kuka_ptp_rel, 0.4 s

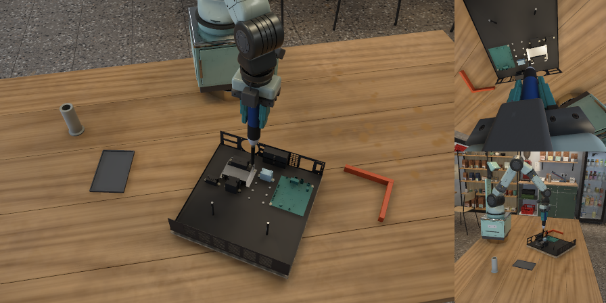R joints 26 29 34 116 -24 42 56, 418 -17 241, -1 0 -100, -54 -84 1, 32. Camera 1050 -164 892, -64 8 -76, 15 99 -2

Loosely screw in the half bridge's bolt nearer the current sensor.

PTP_REL {A1 0.07, A2 0.19, A3 -0.49, A4 1.04, A5 -0.47, A6 -1.25, A7 0.13}
GRIP(22.5)
